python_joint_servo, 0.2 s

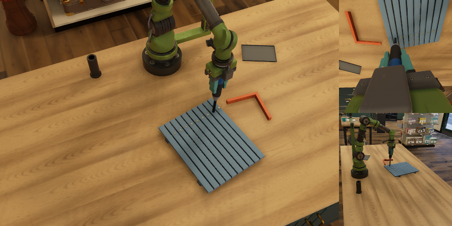R joints -11 6 2 112 -21 72 -17, 341 77 180, 1 0 -100, 18 -98 1, 32. Camera 1026 -385 1171, -53 22 -82, 38 92 -1
arm.servo_j([-0.187, 0.113, 0.041, 1.954, -0.362, 1.258, -0.298])
arm.gripper.move(0.032)

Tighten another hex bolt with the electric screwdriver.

arm.servo_j([-0.188, 0.115, 0.041, 1.962, -0.359, 1.241, -0.291])
arm.gripper.move(0.000)
